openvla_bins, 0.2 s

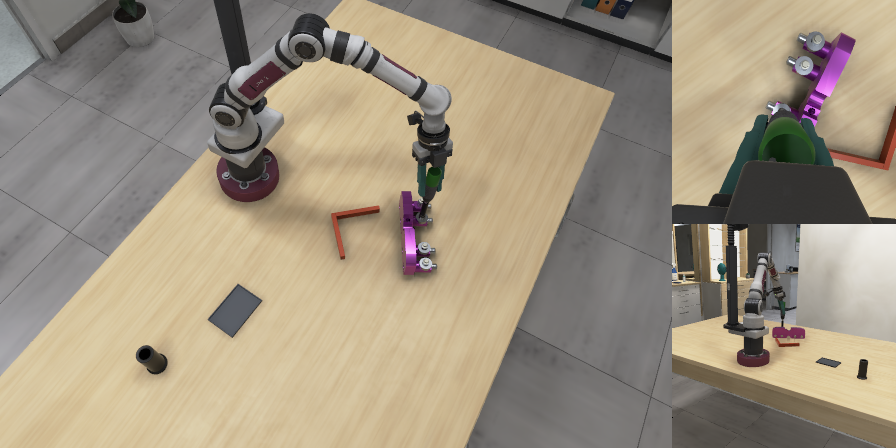R 225 -85 1187, 9 69 72, -94 29 -16, 32. Camera 1158, 0 -50 -87

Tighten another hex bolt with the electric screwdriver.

128 128 129 128 128 128 0
